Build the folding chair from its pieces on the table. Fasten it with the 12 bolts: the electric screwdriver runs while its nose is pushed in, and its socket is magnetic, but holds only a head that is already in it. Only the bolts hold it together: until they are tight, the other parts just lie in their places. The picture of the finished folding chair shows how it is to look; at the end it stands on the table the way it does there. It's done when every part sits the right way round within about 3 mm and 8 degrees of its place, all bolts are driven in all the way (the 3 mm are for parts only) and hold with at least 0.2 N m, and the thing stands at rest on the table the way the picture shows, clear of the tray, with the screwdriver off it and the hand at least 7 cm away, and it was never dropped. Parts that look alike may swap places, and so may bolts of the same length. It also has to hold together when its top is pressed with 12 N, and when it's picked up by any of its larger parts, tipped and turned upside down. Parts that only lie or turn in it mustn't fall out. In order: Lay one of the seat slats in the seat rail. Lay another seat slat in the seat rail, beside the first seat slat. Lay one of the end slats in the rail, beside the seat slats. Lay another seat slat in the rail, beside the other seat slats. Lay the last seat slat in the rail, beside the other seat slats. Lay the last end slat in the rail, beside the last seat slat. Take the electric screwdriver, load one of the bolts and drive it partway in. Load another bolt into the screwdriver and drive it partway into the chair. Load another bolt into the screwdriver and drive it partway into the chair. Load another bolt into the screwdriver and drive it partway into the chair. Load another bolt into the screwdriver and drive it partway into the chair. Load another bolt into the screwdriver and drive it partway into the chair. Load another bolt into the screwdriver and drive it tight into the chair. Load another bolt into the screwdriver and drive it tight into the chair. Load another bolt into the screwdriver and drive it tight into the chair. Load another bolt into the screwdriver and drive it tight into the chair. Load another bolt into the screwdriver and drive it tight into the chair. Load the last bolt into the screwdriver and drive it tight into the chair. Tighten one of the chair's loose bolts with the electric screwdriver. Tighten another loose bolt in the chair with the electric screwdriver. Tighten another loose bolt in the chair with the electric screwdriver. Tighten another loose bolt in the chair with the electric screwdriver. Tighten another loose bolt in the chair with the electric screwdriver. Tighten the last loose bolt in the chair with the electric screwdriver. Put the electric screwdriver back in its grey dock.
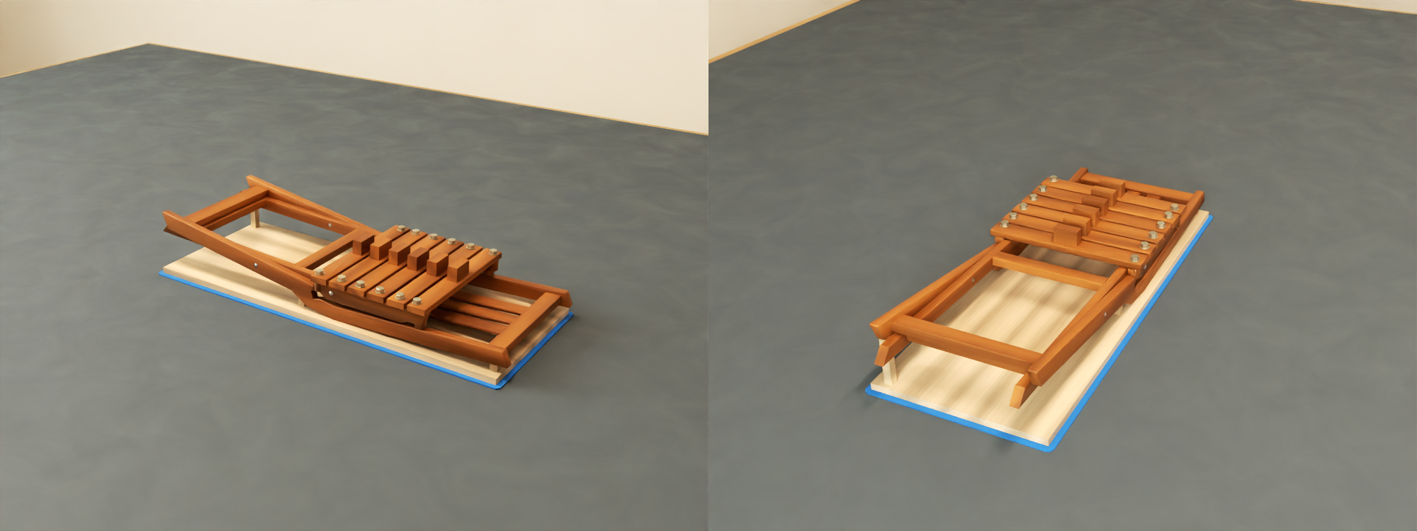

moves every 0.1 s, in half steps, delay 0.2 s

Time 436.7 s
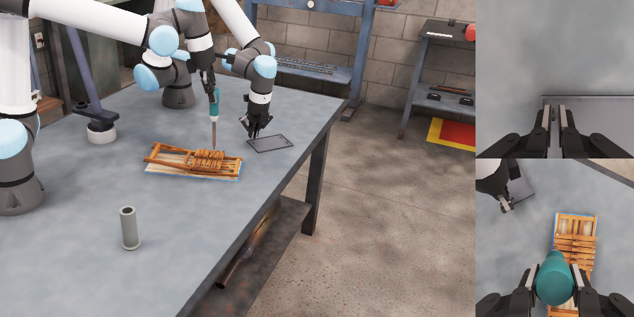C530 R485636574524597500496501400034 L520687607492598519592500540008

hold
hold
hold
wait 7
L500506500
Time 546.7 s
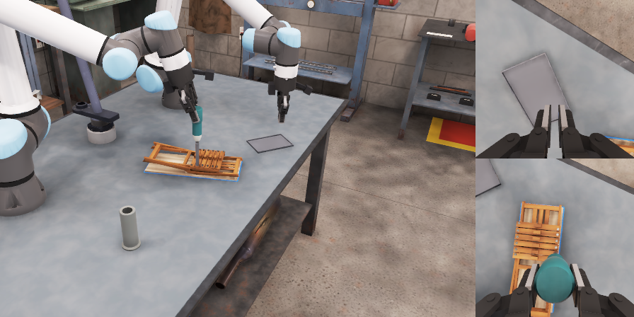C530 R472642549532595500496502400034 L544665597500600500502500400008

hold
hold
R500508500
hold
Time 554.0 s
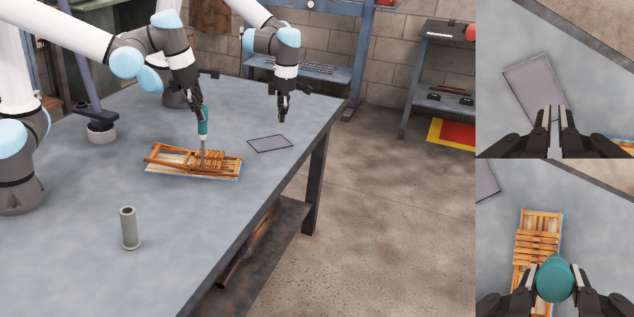C530 R476641549532595500496501400034 L544665597500600500502500400008

hold
hold
hold
R498508501
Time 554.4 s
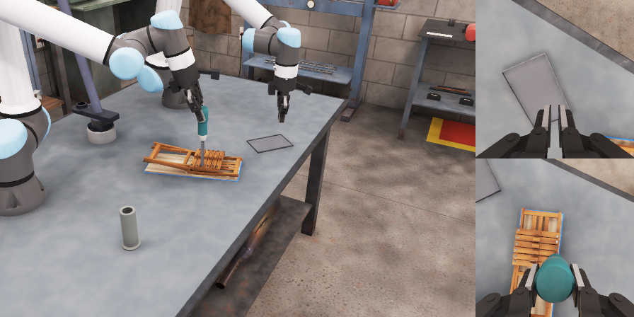C530 R476641549532595500496501400034 L544665597500600500502500400008

hold
hold
R500508500
hold
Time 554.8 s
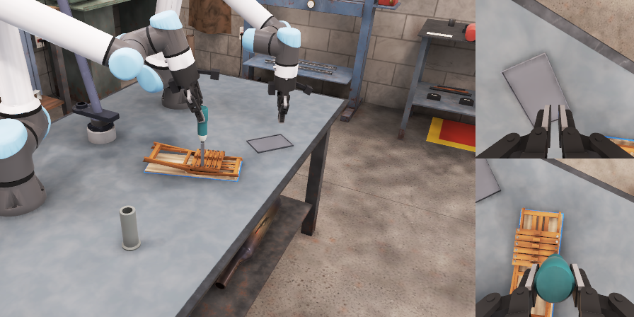C530 R476641549532595500496501400034 L544665597500600500502500400008

R500508500
hold
R500508500
R500510500
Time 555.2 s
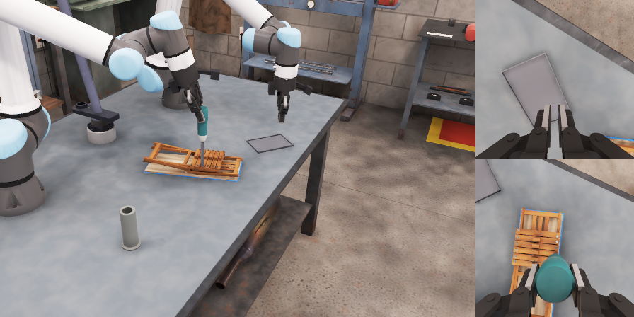C530 R476641549532595500496501400034 L544665597500600500502500400008

hold
hold
hold
hold
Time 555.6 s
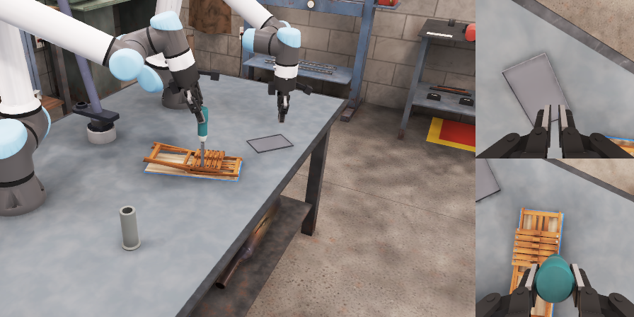C530 R476642549532595500496501400034 L544665597500600500502500400008

R500508500
hold
hold
hold
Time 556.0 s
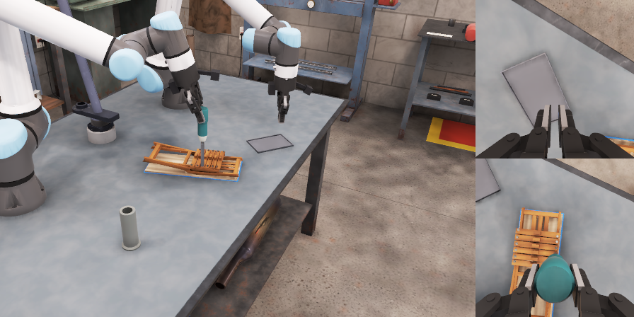C530 R476642549532595500496501400034 L544665597500600500502500400008

hold
hold
hold
hold
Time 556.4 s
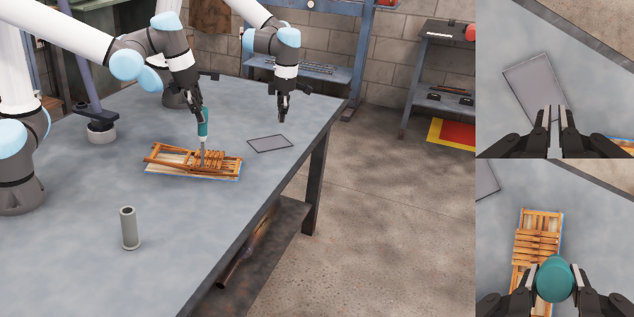C530 R476642549532595500497501400034 L544665597500600500502500400008

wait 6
R500504500
R500500500
R496498493505500496500
R487498479514500491500
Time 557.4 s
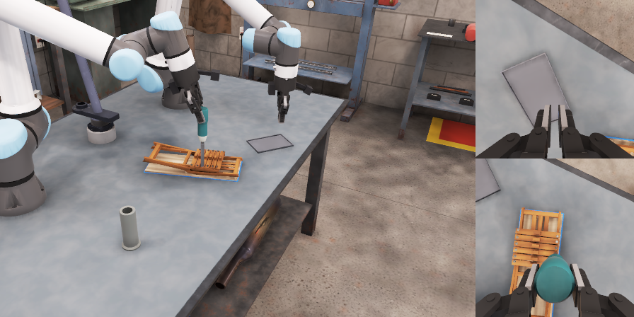C530 R476642549532595500496501400034 L544665597500600500502500400008

R480502465523500488500
R477506457529500486500
R476512453531500485500
R476514453533500485500
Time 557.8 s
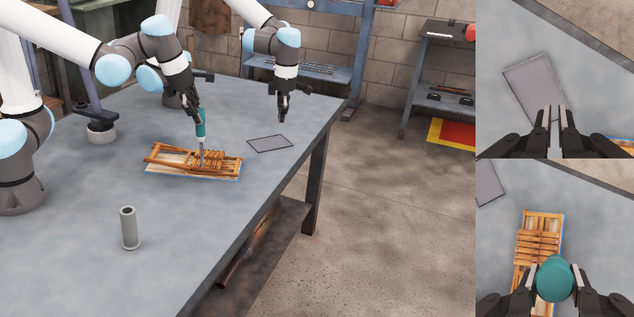C530 R474641544538592509497511401034 L544666597500600500502500400008

R478516459531502485500
R480518466525502487500
R485510475518500492500
R493496485
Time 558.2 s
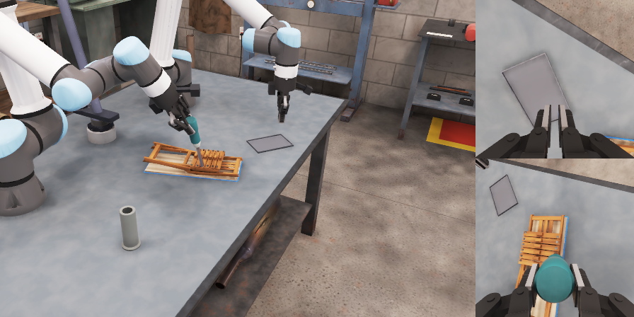C530 R469644534549582530499534406034 L544666597500600500502500400008

R499482498499500503500
R508468510489500506500
R519464525478500510500
R533466542469500515500
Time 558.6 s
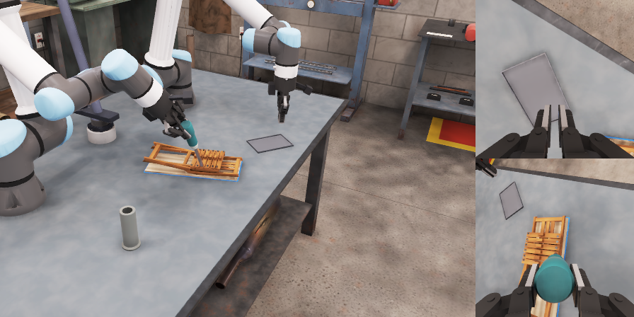C530 R467644531551578536500541409034 L544666597500600500502500400008

R541470554465502516500
R544476557466502518500
R538488551471500514500
R530500540477498512500
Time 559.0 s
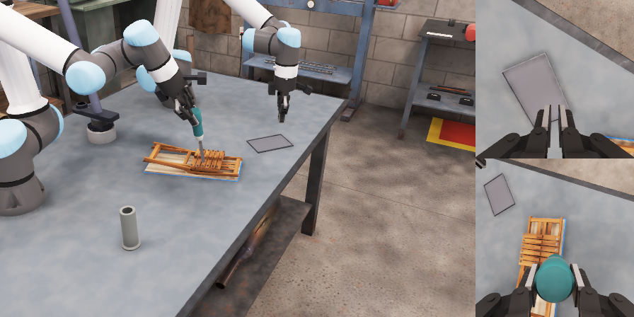C530 R473637539542589517497520402034 L544665597500600500501500400008

R520508527485500507500
R508512512494500502500
R501510502
hold
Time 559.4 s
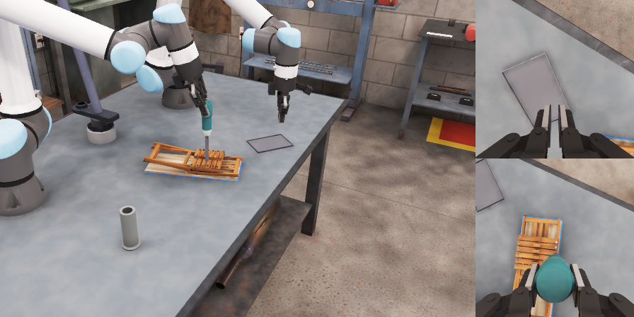C530 R480636548533594500496501400034 L544666597500600500502500400008

R500500500
hold
hold
hold
hold
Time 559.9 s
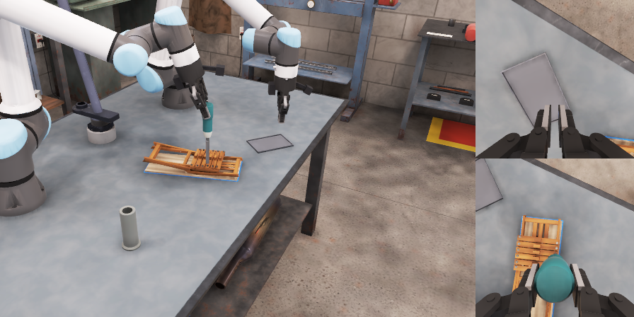C530 R480638548533594500496501400034 L544666597500600500502500400008

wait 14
R500504500
R499510498
R499510498
R500504500
hold
hold
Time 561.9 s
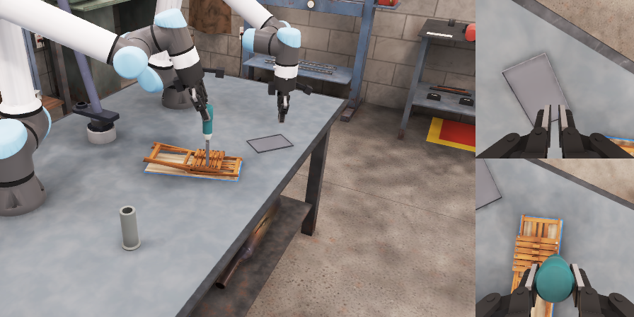C530 R480640548533594500496501400034 L544666597500600500502500400008

hold
hold
R500500500
R500504500
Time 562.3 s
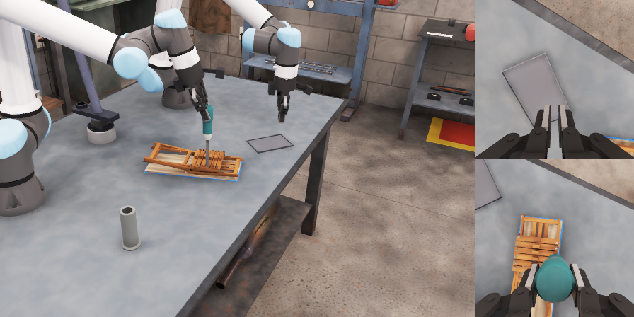C530 R480640548533594500496501400034 L544666597500600500502500400008

R500510500
R500512500
R500512500
hold
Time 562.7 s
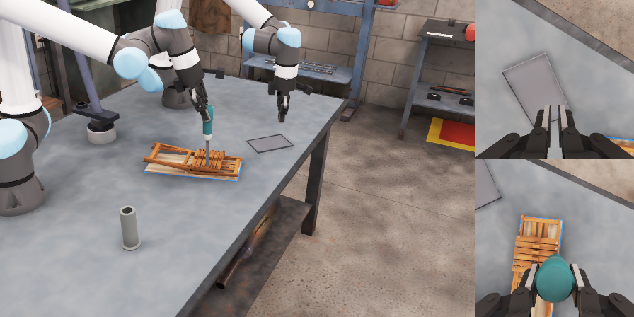C530 R480640548533594500496501400034 L544665597500600500502500400008

R499510498
hold
R500508500
hold
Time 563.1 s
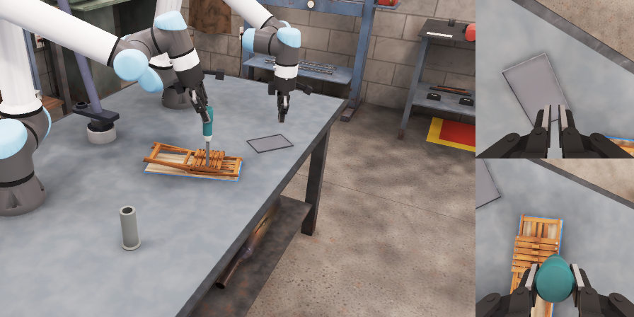C530 R480641548533594500496501400034 L544665597500600500502500400008

hold
R500508500
hold
hold
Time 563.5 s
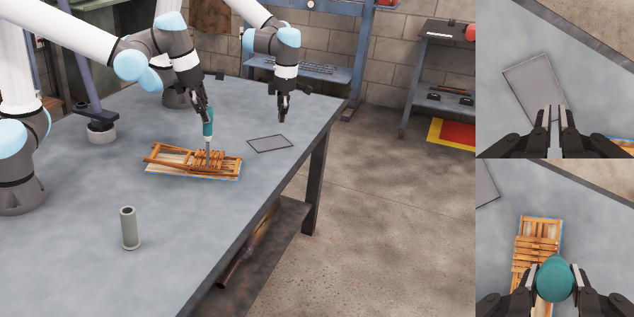C530 R480641548533594500496501400034 L544665597500600500502500400008

hold
R500508500
hold
hold
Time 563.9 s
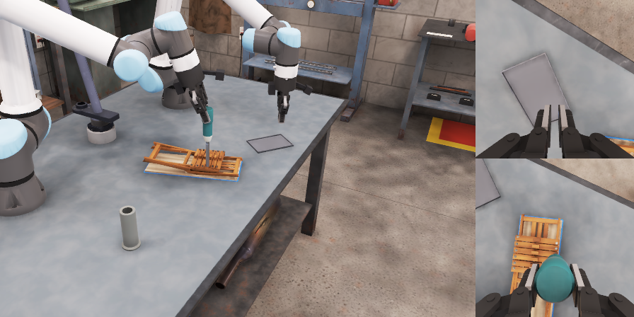C530 R480641548533594500496501400034 L544665597500600500502500400008

R500508500
hold
R500508500
hold
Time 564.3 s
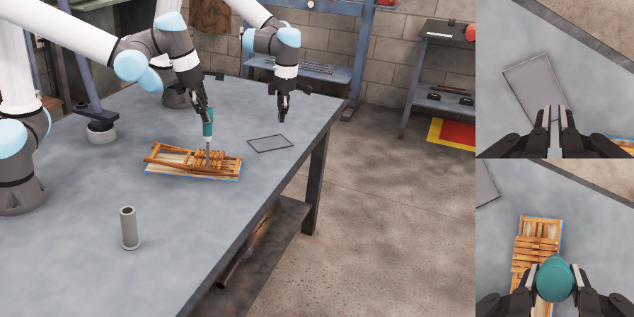C530 R480642548533594500496501400034 L544665597500600500502500400008

R500508500
hold
R500508500
hold
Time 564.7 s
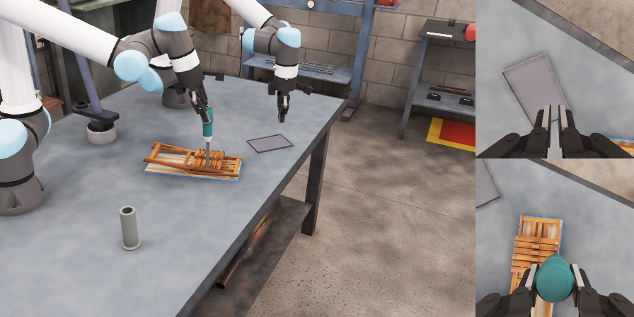C530 R480642548533594500496501400034 L544665597500600500502500400008

R500508500
hold
hold
hold
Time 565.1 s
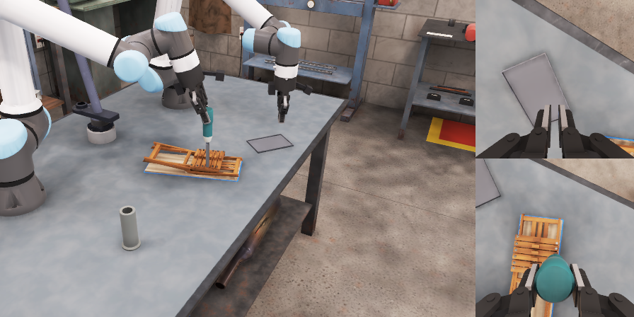C530 R480642548533594500497501400034 L544665597500600500502500400008

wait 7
R500504500
R500498500
R495498491505500496500
R488500477514500491500
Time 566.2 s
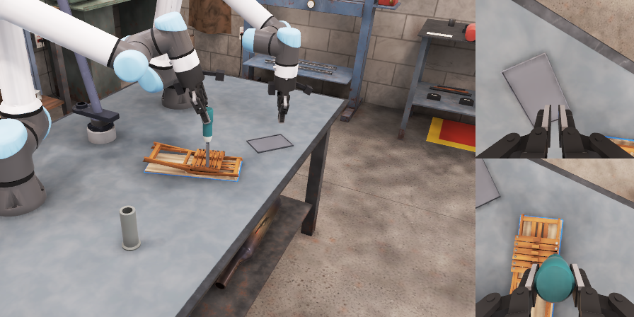C530 R480641548533594500496501400034 L544665597500600500502500400008

R481504462523500488500
R475508456529500486500
R471510453532500483500
R475516456531500485500
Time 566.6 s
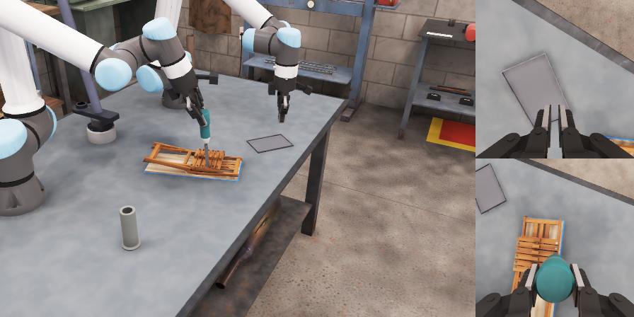C530 R477642542540591513497515401034 L544666597500600500502500400008

R478518459530500488500
R481518468526500489500
R487510479516500492500
R492496488
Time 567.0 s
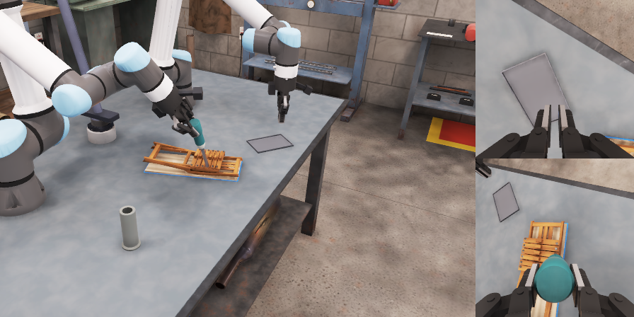C530 R472645532551580532500537407034 L544665597500600500502500400008

R500482500497500505500
R510470511488500508500
R522464527479500511500
R534464544469502515500
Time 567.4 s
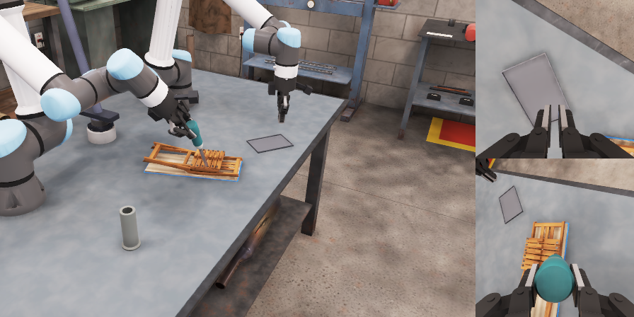C530 R471643530551579534500540408034 L544666597500600500502500400008

R541470552465502516500
R544478555465500516500
R539488552469498515500
R531500542477500512500
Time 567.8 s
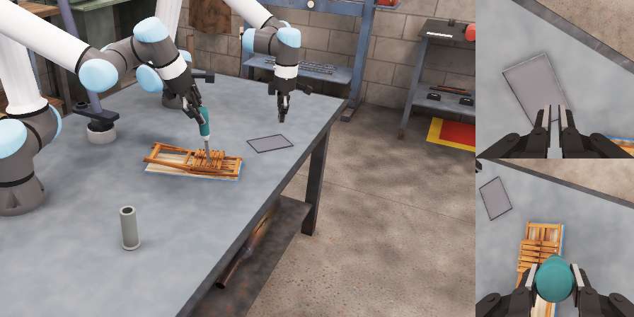C530 R478637540541590514496517402034 L544665597500600500502500400008

R520508527485500507500
R508512512
R503508501500500500500
hold
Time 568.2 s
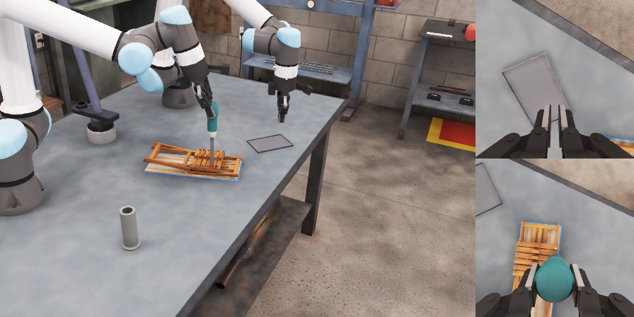C530 R484637548534594500496501400034 L544666597500600500502500400008

hold
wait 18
R500500500
R502506499
R502510499
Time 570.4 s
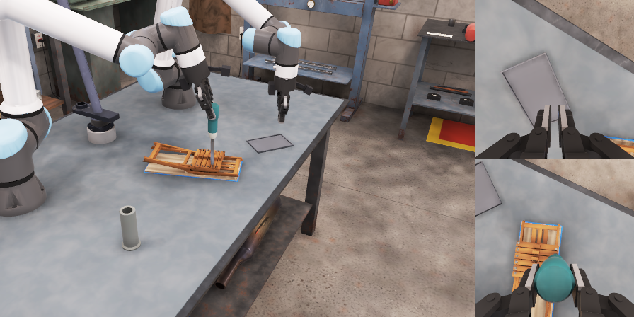C530 R484638547533594500496501400034 L544666598500600500502500400008

hold
R501500502
hold
R500500500
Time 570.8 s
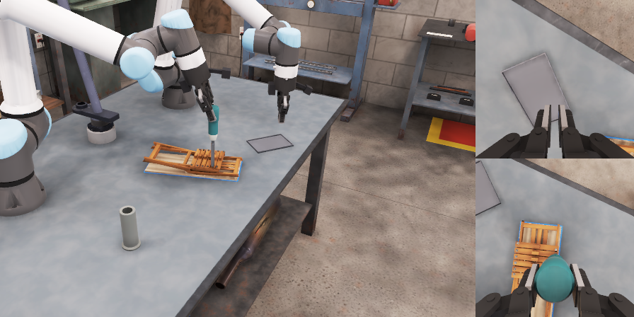C530 R485640547534594500496501400034 L544666597500600500502500400008

hold
hold
R500502500
R500506500
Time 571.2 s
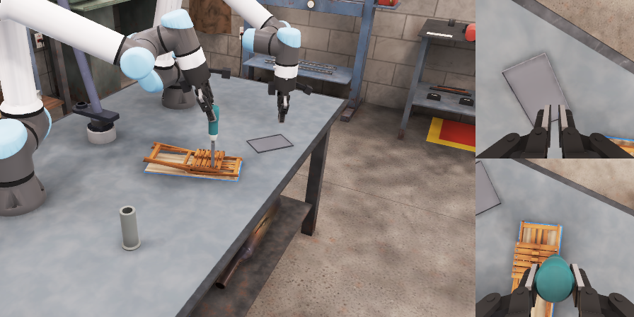C530 R485640547533594500496501400034 L544666597500600500502500400008

R500510500
R500512500
R500512500
hold
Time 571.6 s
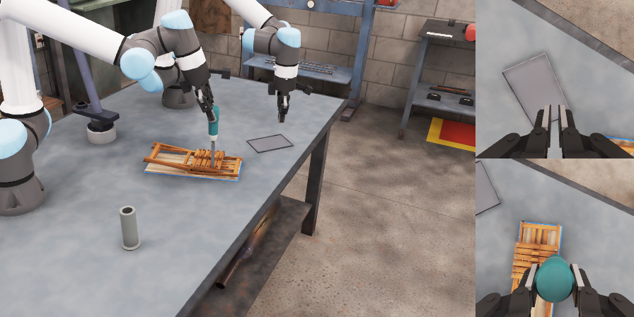C530 R485640547533594500496501400034 L544665597500600500502500400008

R498508501
hold
hold
R500508500
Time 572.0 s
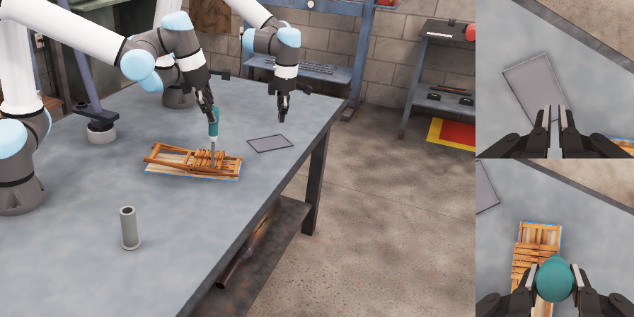C530 R485641547534594500496501400034 L544665597500600500502500400008

hold
R500508500
R500508500
hold
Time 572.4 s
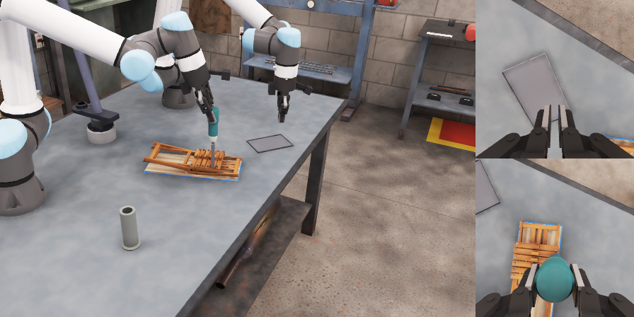C530 R485641547534594500496501400034 L544665597500600500502500400008

R500508500
hold
hold
R500508500
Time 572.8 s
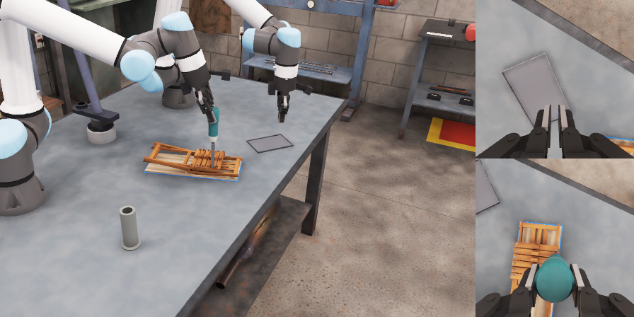C530 R485641547533594500496501400034 L544665597500600500502500400008

hold
R500508500
hold
R500508500
